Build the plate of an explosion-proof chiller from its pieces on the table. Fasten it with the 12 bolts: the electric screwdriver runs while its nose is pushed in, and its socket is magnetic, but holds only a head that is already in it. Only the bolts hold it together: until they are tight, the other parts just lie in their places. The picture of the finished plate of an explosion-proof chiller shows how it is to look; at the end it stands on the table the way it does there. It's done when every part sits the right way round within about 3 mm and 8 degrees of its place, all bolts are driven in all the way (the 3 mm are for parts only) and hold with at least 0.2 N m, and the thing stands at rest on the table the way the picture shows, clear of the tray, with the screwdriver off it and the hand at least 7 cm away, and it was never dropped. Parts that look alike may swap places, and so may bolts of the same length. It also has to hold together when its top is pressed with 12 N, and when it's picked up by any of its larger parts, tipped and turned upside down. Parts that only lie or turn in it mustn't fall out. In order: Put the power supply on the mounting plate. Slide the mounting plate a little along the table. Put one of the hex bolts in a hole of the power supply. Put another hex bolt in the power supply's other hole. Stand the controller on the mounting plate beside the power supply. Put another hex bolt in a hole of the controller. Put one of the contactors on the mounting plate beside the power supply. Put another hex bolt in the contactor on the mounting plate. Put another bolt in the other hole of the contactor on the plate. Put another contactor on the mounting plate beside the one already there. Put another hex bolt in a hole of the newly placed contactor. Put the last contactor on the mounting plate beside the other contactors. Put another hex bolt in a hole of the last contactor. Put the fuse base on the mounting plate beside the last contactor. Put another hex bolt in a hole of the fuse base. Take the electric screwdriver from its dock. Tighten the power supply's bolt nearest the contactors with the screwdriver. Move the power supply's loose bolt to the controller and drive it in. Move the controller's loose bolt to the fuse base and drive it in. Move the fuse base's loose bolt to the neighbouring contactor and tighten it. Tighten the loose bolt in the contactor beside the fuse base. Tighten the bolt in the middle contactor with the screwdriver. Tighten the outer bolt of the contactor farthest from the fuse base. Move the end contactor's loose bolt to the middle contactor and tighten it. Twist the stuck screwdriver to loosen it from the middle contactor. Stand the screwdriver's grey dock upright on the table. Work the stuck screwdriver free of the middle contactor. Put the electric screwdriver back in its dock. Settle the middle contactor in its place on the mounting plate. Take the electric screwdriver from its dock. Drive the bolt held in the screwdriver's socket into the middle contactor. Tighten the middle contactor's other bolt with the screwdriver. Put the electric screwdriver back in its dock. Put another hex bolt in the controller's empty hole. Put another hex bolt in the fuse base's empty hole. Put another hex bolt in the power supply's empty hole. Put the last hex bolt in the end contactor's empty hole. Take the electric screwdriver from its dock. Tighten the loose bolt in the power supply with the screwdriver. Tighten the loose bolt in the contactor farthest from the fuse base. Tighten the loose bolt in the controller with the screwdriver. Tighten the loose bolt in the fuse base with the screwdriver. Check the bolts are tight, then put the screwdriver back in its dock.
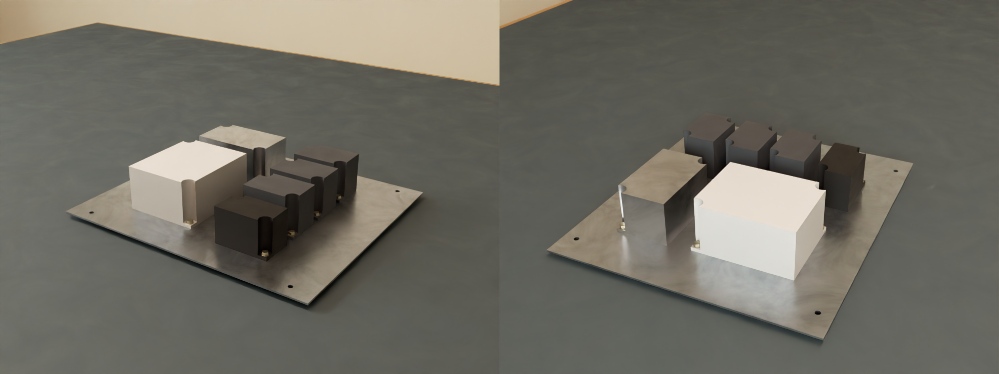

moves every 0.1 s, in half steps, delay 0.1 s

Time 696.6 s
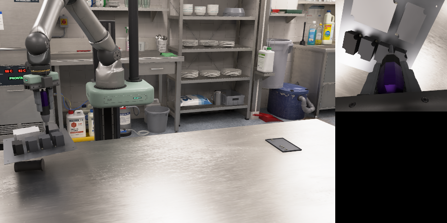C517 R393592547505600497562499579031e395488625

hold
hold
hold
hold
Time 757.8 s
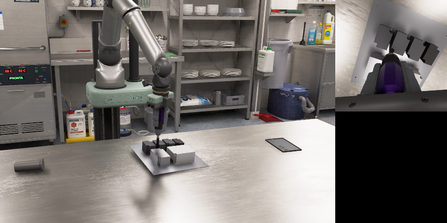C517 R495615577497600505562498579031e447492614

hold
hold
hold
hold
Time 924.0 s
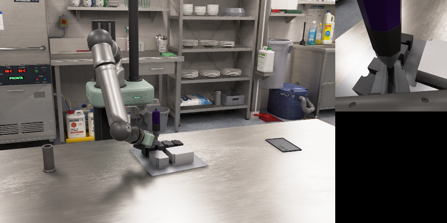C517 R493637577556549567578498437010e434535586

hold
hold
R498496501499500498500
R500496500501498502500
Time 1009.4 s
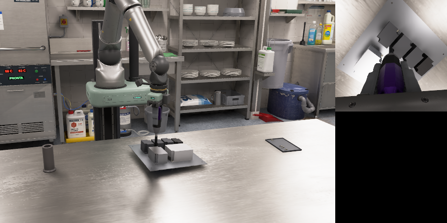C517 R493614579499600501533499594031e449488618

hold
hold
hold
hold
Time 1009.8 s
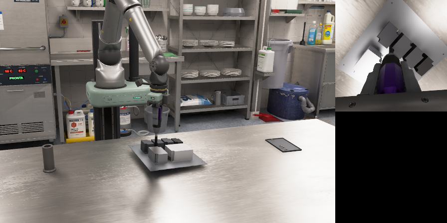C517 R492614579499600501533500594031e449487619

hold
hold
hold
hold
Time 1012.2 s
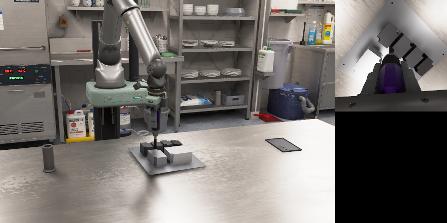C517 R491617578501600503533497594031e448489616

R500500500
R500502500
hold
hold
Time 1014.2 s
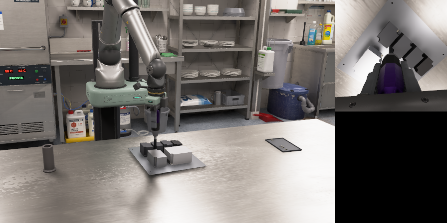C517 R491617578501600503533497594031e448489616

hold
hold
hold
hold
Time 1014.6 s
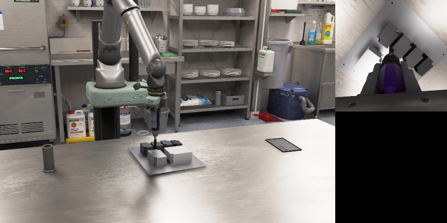C517 R491617578501600503533497594031e448489616

hold
hold
hold
hold
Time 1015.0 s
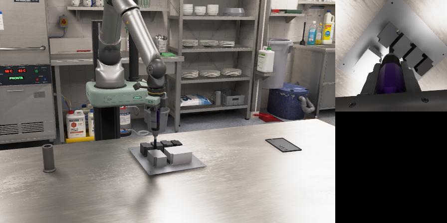C517 R491617578501600503533497594031e448489616

hold
hold
hold
hold
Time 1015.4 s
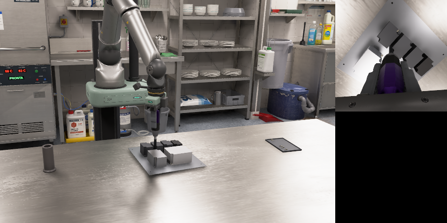C517 R491617578501600503533497594031e448489616

hold
hold
hold
hold
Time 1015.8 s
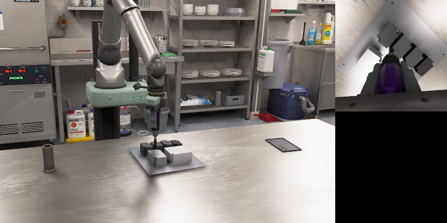C517 R491617578501600503533497594031e448489616

hold
hold
hold
hold
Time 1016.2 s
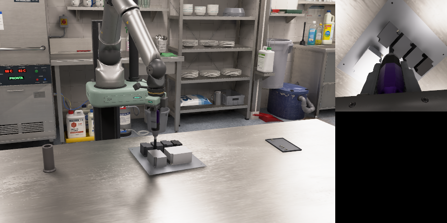C517 R491617578501600503533497594031e448489616

hold
hold
hold
hold
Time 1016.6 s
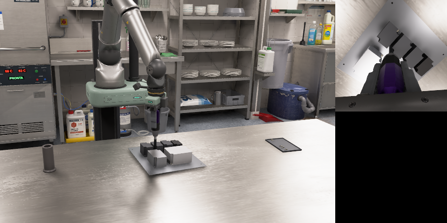C517 R491617578501600503533497594031e448489616

hold
hold
hold
hold
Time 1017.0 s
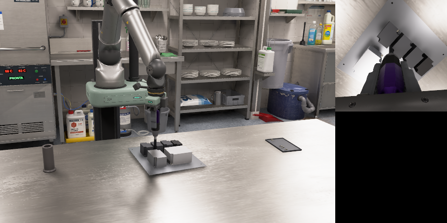C517 R491617578501600503533497594031e448489616

hold
hold
hold
hold
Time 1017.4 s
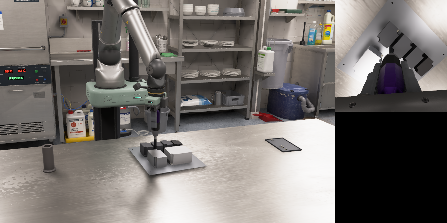C517 R491617578501600503533497594031e448489616

hold
hold
hold
hold
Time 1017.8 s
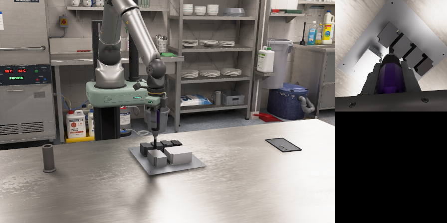C517 R491617578501600503533497594031e448489616

hold
hold
hold
hold
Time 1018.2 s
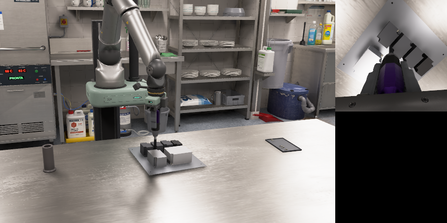C517 R491617578501600503533497594031e448490616

hold
hold
hold
hold
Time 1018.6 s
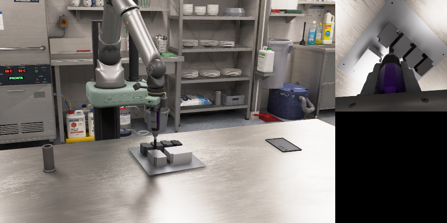C517 R491617578501600503533497594031e448490616

hold
hold
hold
hold
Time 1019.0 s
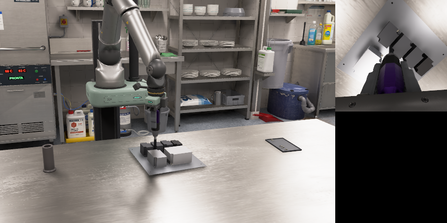C517 R491617578501600503533497594031e448490616

hold
hold
hold
R498502501
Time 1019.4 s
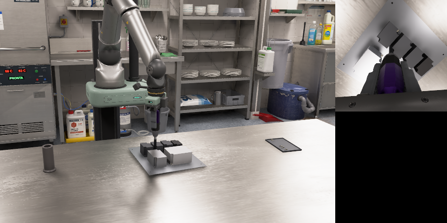C517 R491617578501600503533497594031e448490616

R498502501493500501500
R498504501494500500500
hold
R497504500495500497500
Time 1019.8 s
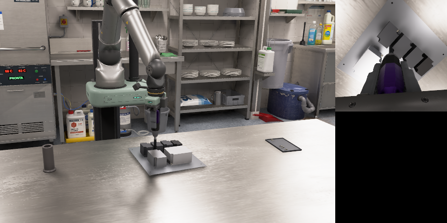C517 R491617578502600503533496594031e448490616

R497504500496500495500
hold
R498502501496500498500
R498500501497500497500
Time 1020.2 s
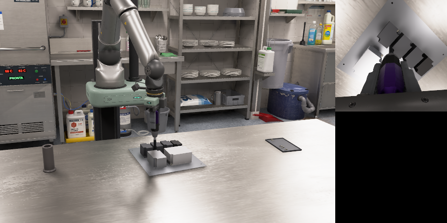C517 R491617578503600504533495594031e446490615

hold
hold
hold
hold
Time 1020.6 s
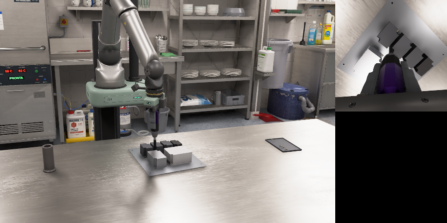C517 R490617578504600504533495594031e446490615

hold
hold
hold
hold
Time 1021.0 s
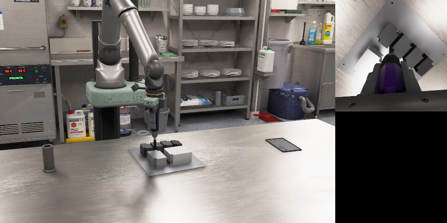C517 R490617578504600504533495594031e446490615

hold
hold
hold
hold
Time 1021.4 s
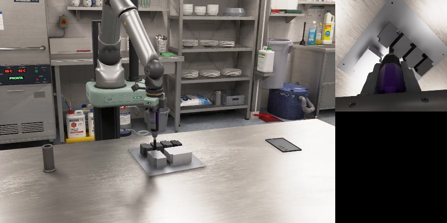C517 R490617578504600504533495594031e446490615

hold
hold
hold
hold
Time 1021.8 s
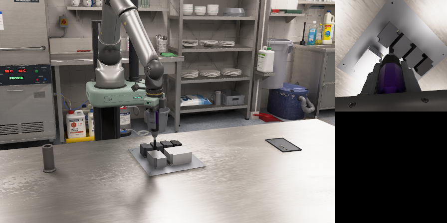C517 R490617578504600504533495594031e446490615

hold
hold
hold
hold
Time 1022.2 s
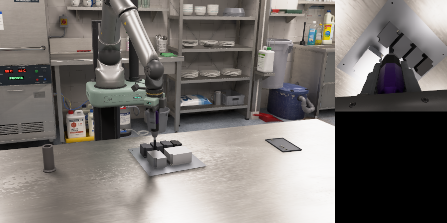C517 R490617578504600504533495594031e446490615

hold
hold
hold
hold
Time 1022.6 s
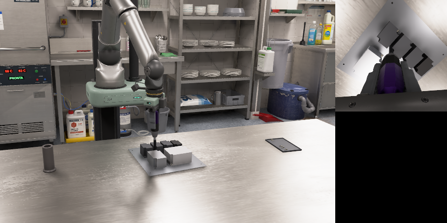C517 R490617578504600504533495594031e446490615

hold
hold
hold
hold
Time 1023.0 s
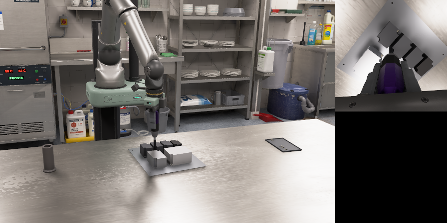C517 R490617578504600504533495594031e446490615

hold
hold
hold
hold
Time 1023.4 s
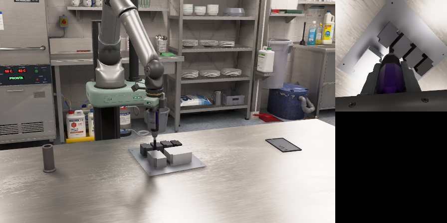C517 R490617578504600504533495594031e446490615

hold
hold
hold
hold
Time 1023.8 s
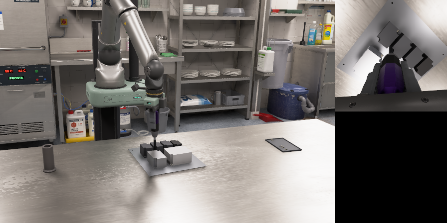C517 R490617578504600504533495594031e446490615

hold
hold
hold
hold
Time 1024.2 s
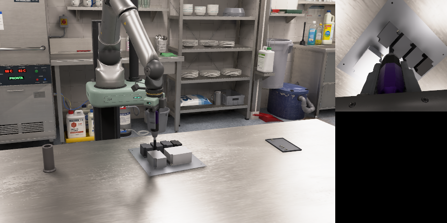C517 R490617578504600504533495594031e446490615

hold
hold
hold
hold
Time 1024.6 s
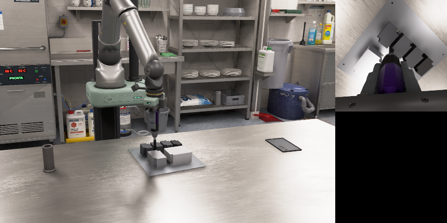C517 R490617578504600504533495594031e446490615

hold
hold
hold
hold
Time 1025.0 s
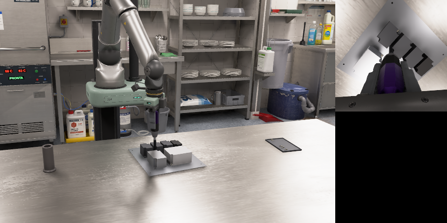C517 R490617578504600504533495594031e446490615

hold
hold
hold
hold
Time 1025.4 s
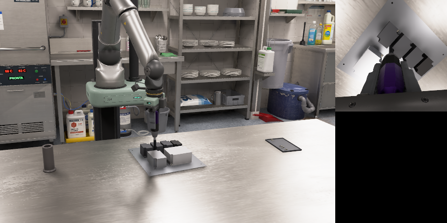C517 R490617578504600504533495594031e446490615

hold
hold
hold
hold
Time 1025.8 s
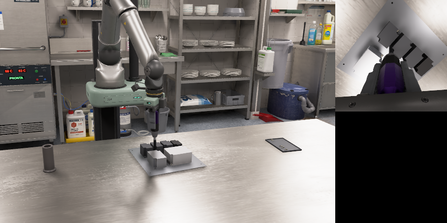C517 R490617578504600504533495594031e446490615

hold
hold
hold
hold
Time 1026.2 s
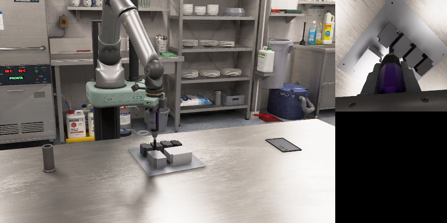C517 R490617578504600504533495594031e446490615

hold
hold
hold
hold
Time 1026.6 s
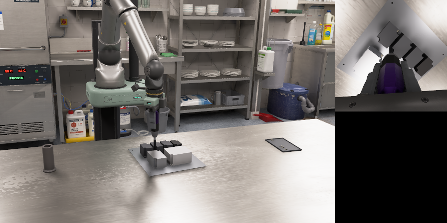C517 R490617578504600504533495594031e446490615

hold
hold
hold
R500502503
